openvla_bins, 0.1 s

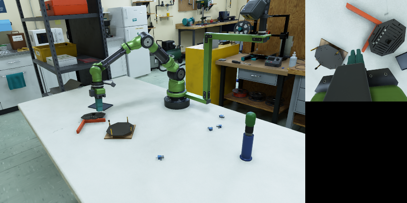R -300 42 1234, 1 97 26, -57 -20 79, 5. Camera 590, -6 -92 -38

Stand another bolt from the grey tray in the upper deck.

118 126 136 127 149 135 13
